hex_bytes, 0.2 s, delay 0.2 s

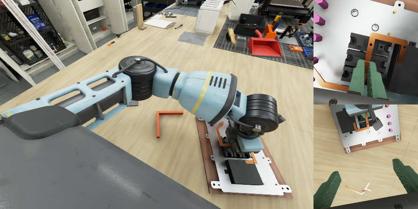R 399 153 121, 0 100 0, 6 0 100, 91. L 294 434 153, 26 96 -1, -5 0 -100, 7. Base. Head 28 52. Camera 494, 0 79 61, 100 0 0

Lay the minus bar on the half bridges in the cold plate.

8008008008008008002D37FE800808800800800D63800800800800800
